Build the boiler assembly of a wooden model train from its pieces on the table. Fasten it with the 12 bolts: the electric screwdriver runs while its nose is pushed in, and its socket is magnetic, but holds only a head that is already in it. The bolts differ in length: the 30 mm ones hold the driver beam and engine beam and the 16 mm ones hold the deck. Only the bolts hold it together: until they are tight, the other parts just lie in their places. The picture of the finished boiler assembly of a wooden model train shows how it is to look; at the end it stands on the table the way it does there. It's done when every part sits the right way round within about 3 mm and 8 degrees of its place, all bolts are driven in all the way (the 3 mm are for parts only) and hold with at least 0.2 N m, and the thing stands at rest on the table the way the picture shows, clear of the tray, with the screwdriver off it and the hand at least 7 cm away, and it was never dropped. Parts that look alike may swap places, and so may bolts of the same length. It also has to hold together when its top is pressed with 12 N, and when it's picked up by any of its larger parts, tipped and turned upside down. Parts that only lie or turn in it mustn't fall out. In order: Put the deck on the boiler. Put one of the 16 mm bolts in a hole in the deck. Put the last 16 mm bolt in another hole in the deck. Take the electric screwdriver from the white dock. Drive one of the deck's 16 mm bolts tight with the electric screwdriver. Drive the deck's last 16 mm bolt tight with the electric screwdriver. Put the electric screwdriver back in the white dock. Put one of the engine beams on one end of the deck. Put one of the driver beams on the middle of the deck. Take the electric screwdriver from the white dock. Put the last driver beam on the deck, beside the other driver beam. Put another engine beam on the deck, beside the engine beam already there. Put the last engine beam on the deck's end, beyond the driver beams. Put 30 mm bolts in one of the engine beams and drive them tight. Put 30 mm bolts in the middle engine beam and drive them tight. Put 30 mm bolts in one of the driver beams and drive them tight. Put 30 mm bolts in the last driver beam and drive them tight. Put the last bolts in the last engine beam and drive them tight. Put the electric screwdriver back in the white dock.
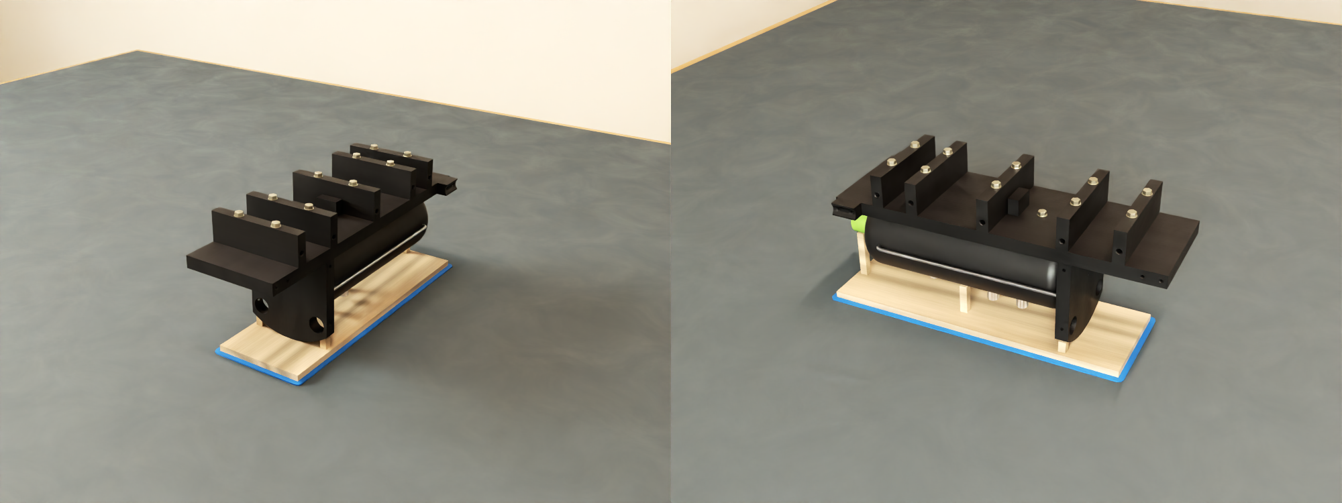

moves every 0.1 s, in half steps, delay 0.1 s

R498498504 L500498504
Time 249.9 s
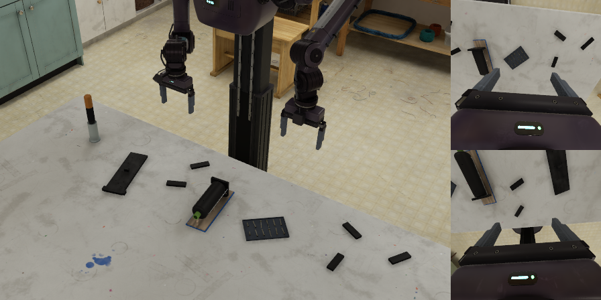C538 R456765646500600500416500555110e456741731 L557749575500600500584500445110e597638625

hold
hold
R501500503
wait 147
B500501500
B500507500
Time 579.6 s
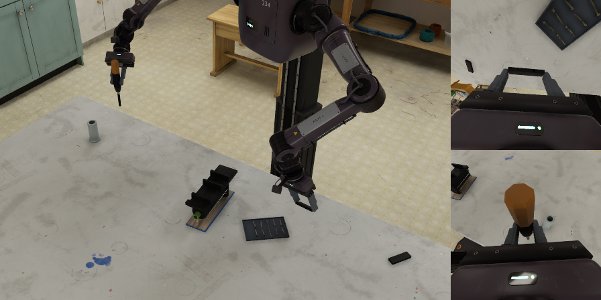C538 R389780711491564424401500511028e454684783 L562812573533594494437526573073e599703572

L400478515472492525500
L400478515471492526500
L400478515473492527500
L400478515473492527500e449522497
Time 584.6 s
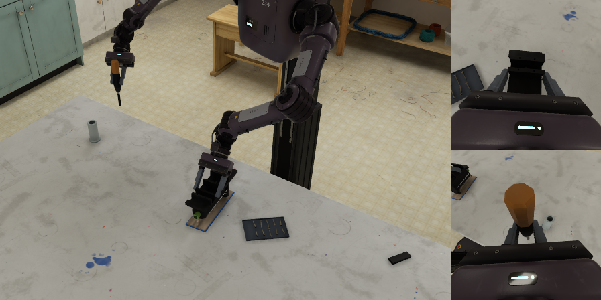C538 R389780711491564424401500511028e454684783 L483813585468570436411500545073e552716578

hold
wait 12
L503502499500500500514
L503502499500500500511
hold
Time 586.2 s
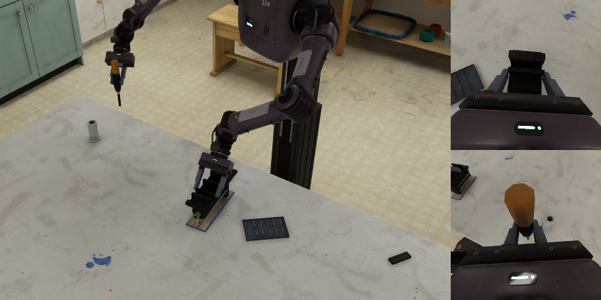C538 R389780711492564424401500511028e454684783 L483813585468570436410500544073e552716578

hold
hold
hold
hold
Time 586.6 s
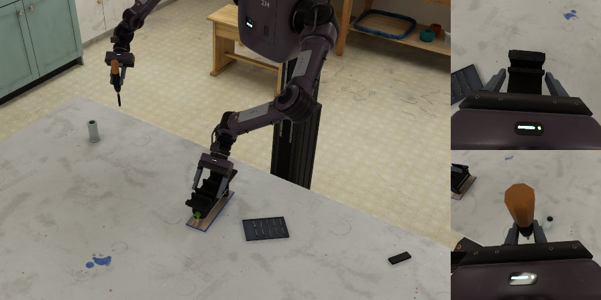C538 R389780711492564424401500511028e454684783 L483813585469570436410500544084e552716578

hold
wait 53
L504492502
L505476504
L514462504503500499500
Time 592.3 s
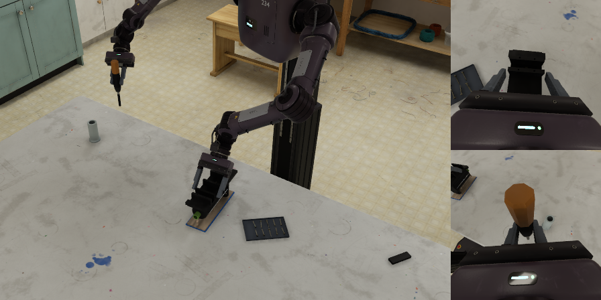C538 R389780711492564424401500511028e454684783 L483812586469570436410500545084e553716578

L533456499506500496500
L556460492508500492500
L580472483512502488500e567484477
L594482476513502486500
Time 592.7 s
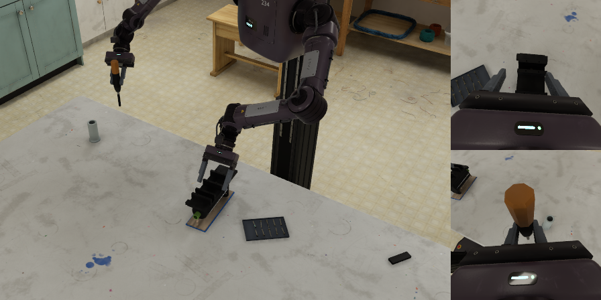C538 R389780711492564424401500511028e455684783 L492803585472575440411502545084e567713573

L599484474515502485500
L600486476515502485500
L600488476515502485500
L600492476518504484500
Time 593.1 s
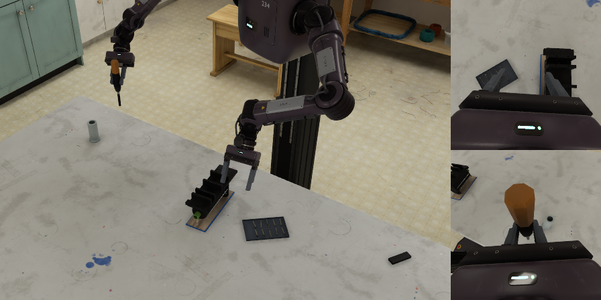C538 R389780711492564424401500511028e455684783 L513800579479584450412507547084e585703569

L603494475519504482500
L601496475518504484504
L598500476520504485500
L600502476520504485500
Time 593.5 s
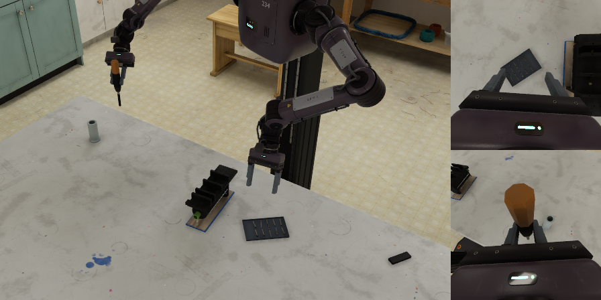C538 R389780711492564424401500511028e455684783 L535799574489592462415511551084e605692572

L603502475520504485500
L602500477521504483500
L602500477521504483500
L600500476522504486500
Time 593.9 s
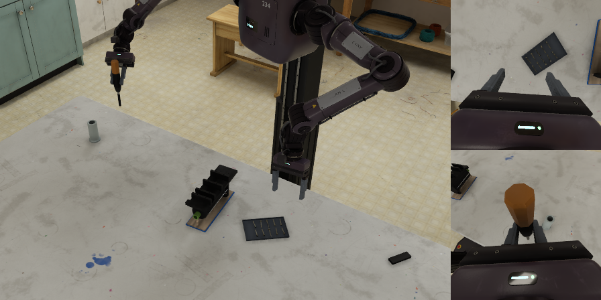C538 R389780711492564424401500511028e455685783 L557799569500597477418513556088e619685579

L600502476522504486500
L599502478520504485500
L599500478522506486500
L602500477521506487500
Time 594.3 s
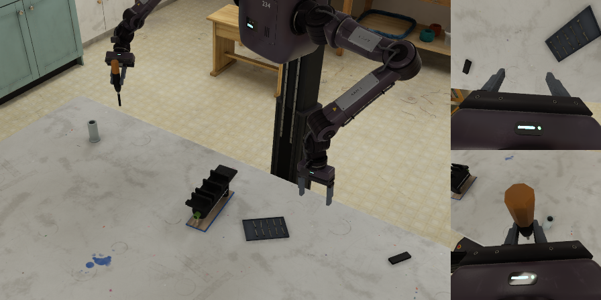C538 R389780711491564424401500511028e454685783 L578799564511599493422513561088e625680584

L602506477521504487500
L599514478521504487500
L596522477521504487500
L593532478519504487504
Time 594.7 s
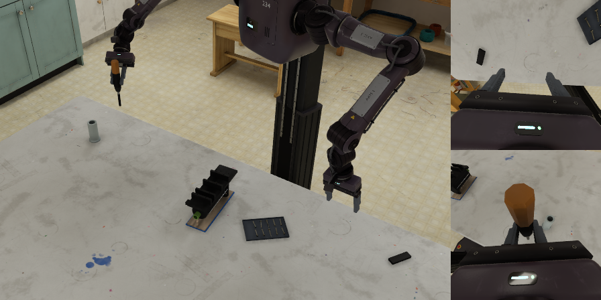C538 R389780711491564424401500511028e454685783 L600801558520598509425509566088e625680584

L589540480518504488500
L584548482517504492500
L580556483515504491500
L575560483515504491500e438554466
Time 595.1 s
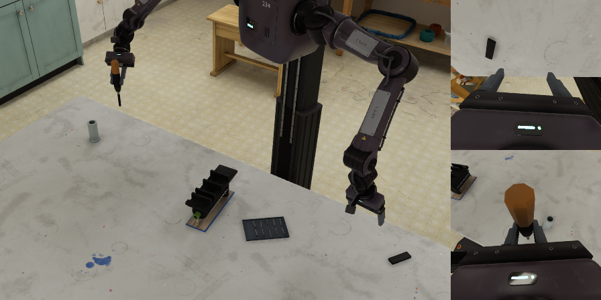C538 R389780711491564424401500511028e454685783 L619811554528594522428505569092e617688578

L574562485514502493500
L569560478511502494500
L567556486510502493500
L554548487509502495503
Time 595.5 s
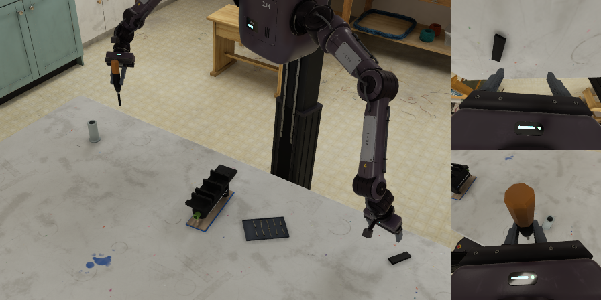C538 R389780711491564424401500511028e455685783 L635825550533589532430501571092e602705574

L541534492506502496500e453592527
L524522495503502497500
hold
L503502499498500499495
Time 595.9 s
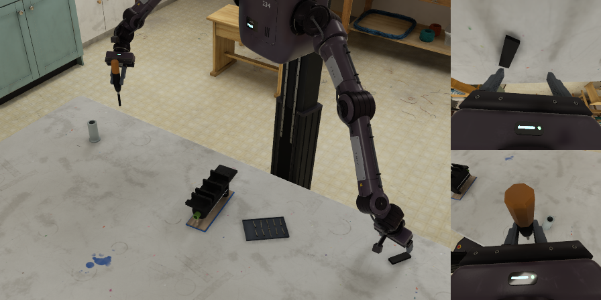C538 R389780711491564424401499511028e454684783 L642832548536586536430499572095e595720579

hold
hold
L502500501500500500504
hold
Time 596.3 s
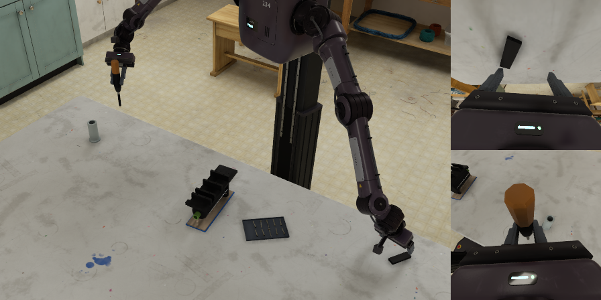C538 R389780711491564424401500511028e454684783 L642832548536586535430500572095e595720579

hold
hold
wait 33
L502490501495494498500
L503476499486482492500
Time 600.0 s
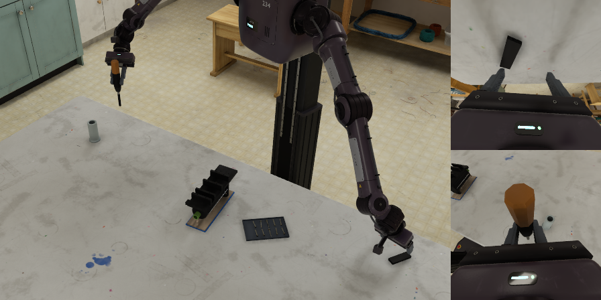C538 R389780711491564424401500511028e454684783 L642831548536587534429502570089e596718578

L503460497477470488500
L503448497470458484500
L502444495463450484500
L501452494461446485500
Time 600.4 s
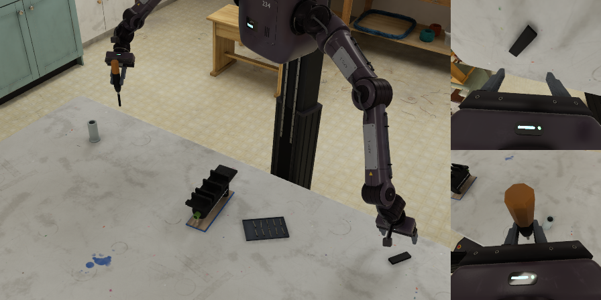C538 R389780711491564424401500511028e454684783 L643821547537589526413524543089e609700575

L502462496459442484500
L502474495456438485500
L503486493455434489500
L503496493454434491500
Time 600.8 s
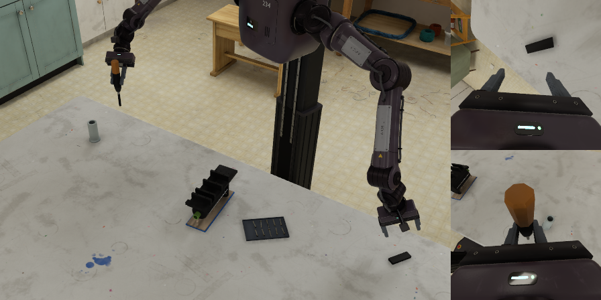C538 R389780711491564424401500511028e454684783 L643815545538592513409539489089e618689578

L501500494453434492500
L502500495453434497500
L502498495452434499500
L502500495454434501500
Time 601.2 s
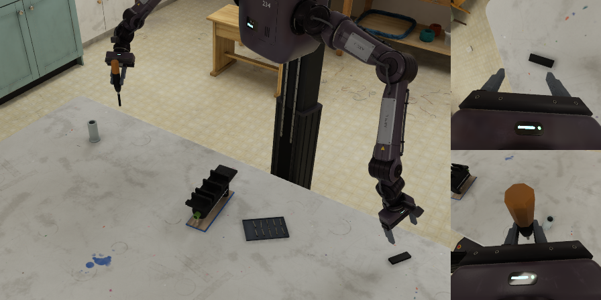C538 R389780711491564424401500511028e454684783 L643815543538592499430528434089e621685580

L501500494454436506500
L502500495453436508500
L502498495454434510500
L502498495455434513500
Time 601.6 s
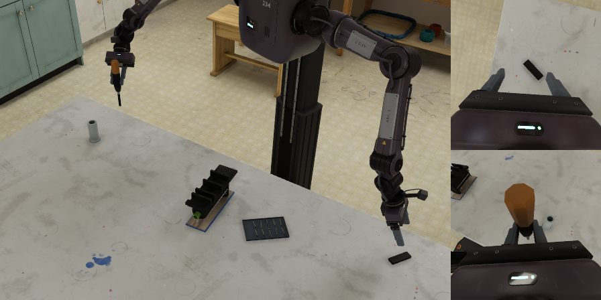C538 R389780711491564424401500511028e454684783 L643815542537592485471496404089e623682582

L502498495454436515500
L501498494453436517500
L500498496454436519500
L502498495455438524500
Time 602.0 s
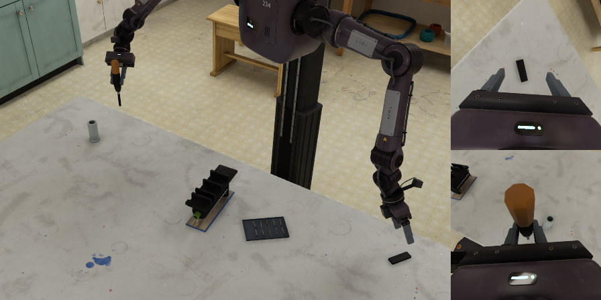C538 R389780711491564424401500511028e454685783 L643815540537589471522462410089e624680582

L503498493456438526500
L502498495457440529500
L501498494456440531500
L502498495457440533500
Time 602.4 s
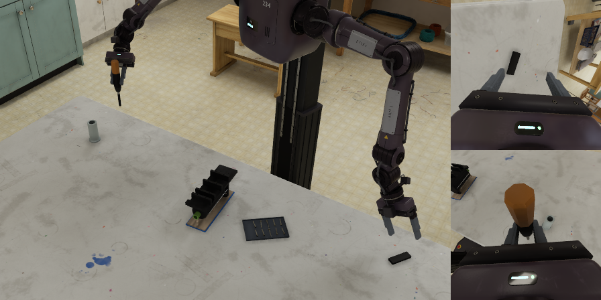C538 R389780711491564424401500511028e454685783 L643814539534584458567447448089e624680583

L500504496456442535500
L502512496457444538500
L501524494458448541500
L501536492461450540500
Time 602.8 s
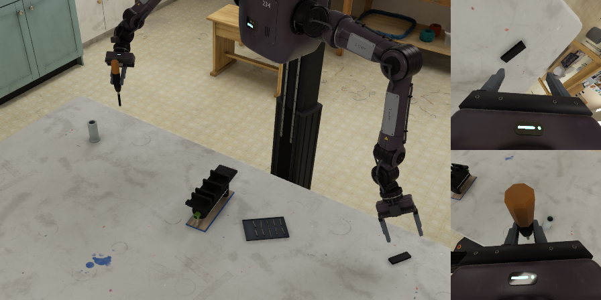C538 R389780711491564424401500511028e454685783 L643817537531578446592462499089e622685581

L501550494465454539500
L501560494468458538500
L500556496473466532500
L500540500479476523500
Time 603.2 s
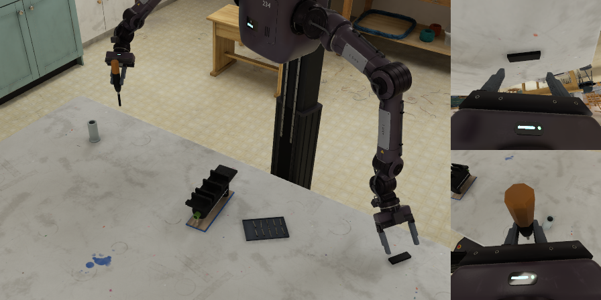C538 R389780711491564424401500511028e454685783 L643829536529573438594492534089e617700580

L502522501487486514500
L502510501495494507500
hold
hold
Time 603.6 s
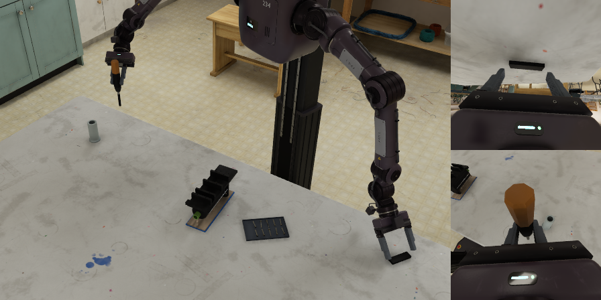C538 R389780711491564424401500511028e454684783 L643832536529571435591501541089e616705581

hold
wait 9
L502506501
L502514501
L501516503e502516510
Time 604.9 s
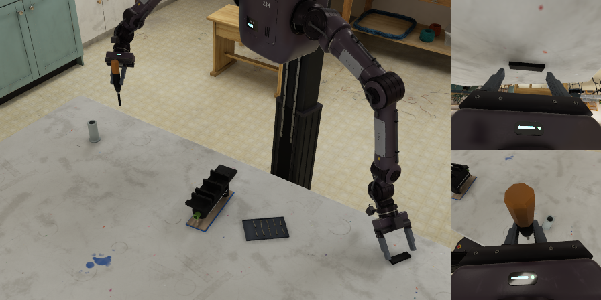C538 R389780711491564424401500511028e454685783 L643834536528571435591500541089e615706582

L503512503
L504506502
hold
L502500501
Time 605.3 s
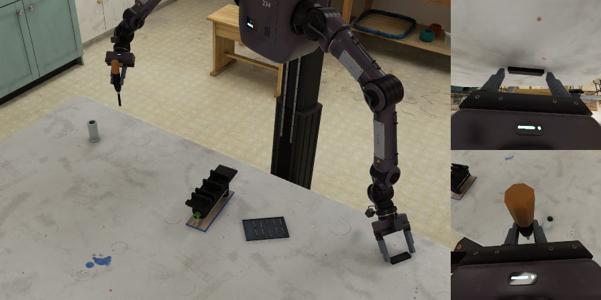C538 R389780711491564424401500511028e454684783 L643835536529571435591500541089e616708583

L502500501500502500460
L502500501500502500460
L502500501500500500460
hold
hold
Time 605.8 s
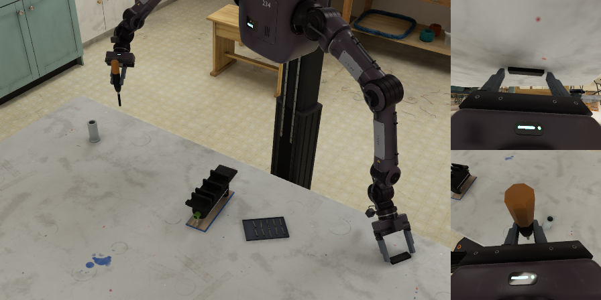C538 R389780711491564424401500511028e454684783 L643835536528571435592500540087e616708583

L502498501500500500460
L502498501500500500490
L502500501500500500490
L502500501500500500490
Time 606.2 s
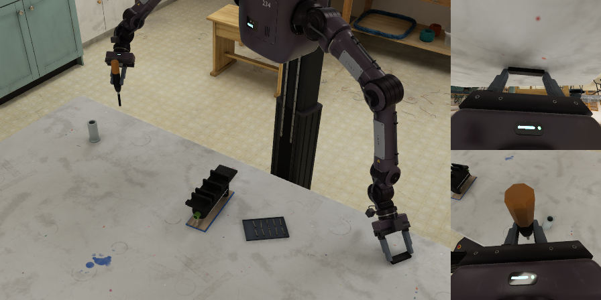C538 R389780711491564424401500511028e454684783 L643835536528571435592500540073e616708583

hold
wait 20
L499496502
L497480503
L488466508504500500500
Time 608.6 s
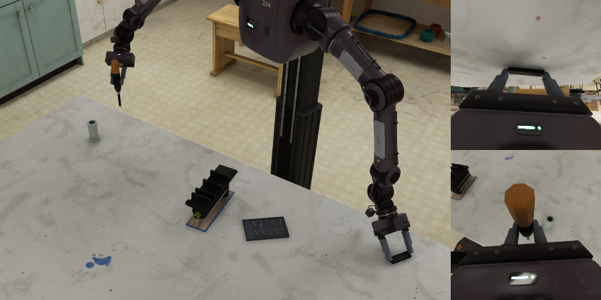C538 R389780711491564424401500511028e454684783 L642833536528571435592500540073e616706582

L462468522513502495500
L436478537522504490500
L419484545527506488500
L413484549529506489500
